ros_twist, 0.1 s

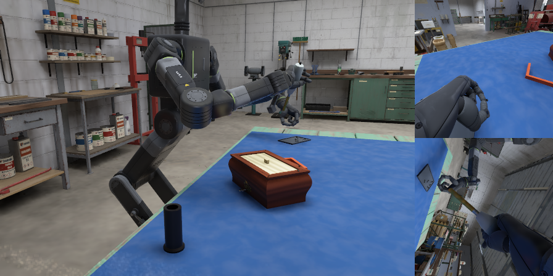R 519 17 320, 78 61 -13, -56 78 28, 0, tips 18 67 115, 21 79 126, 5 42 122, -12 59 120, -27 79 109. L 428 268 92, -9 -55 -83, -98 19 -2, 0, tips 18 -41 106, 19 -53 107, 6 -45 63, -11 -43 56, -22 -41 51. Base. Camera 592 -1250 401, -35 91 -24, 93 36 -1

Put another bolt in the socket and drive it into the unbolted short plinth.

right_twist: {linear: {x: -0.001, y: 0.008, z: -0.005}, angular: {x: 0.00, y: 0.00, z: 0.00}}
right_gripper: {position: 0.000}
right_thumb: {thumb_x: 0.000, thumb_y: 0.000, thumb_z: 0.000}
right_index: {index_x: 0.000, index_y: 0.000, index_z: 0.000}
right_middle: {middle_x: 0.000, middle_y: 0.000, middle_z: 0.000}
right_ring: {ring_x: 0.000, ring_y: 0.000, ring_z: 0.000}
right_little: {little_x: 0.000, little_y: 0.000, little_z: 0.000}
left_twist: {linear: {x: 0.000, y: -0.047, z: 0.015}, angular: {x: -0.37, y: 0.02, z: 0.57}}
left_gripper: {position: 0.000}
left_thumb: {thumb_x: 0.000, thumb_y: 0.000, thumb_z: 0.000}
left_index: {index_x: 0.000, index_y: 0.000, index_z: 0.000}
left_middle: {middle_x: 0.000, middle_y: 0.000, middle_z: 0.000}
left_ring: {ring_x: 0.000, ring_y: 0.000, ring_z: 0.000}
left_little: {little_x: 0.000, little_y: 0.000, little_z: 0.000}
cmd_vel: {linear: {x: 0.000, y: 0.000}, angular: {z: 0.00}}
